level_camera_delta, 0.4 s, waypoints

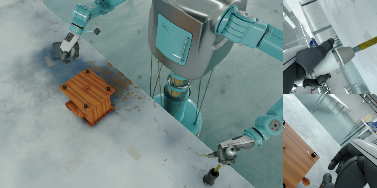R -321 804 781, -10 99 -13, -60 -16 -79, 3, tips 18 34 107, 18 60 108, 6 43 74. L 282 790 261, -29 37 -88, 95 4 -30, 0, tips 66 -95 79, 21 -30 73, 5 -30 60. Base. Camera 1042, 1 80 59, 100 -1 0

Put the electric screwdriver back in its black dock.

R500500500500500500501t500500500i500500500m500500500 L500506500500500500500t498499500i500500493m501495496 B500500500
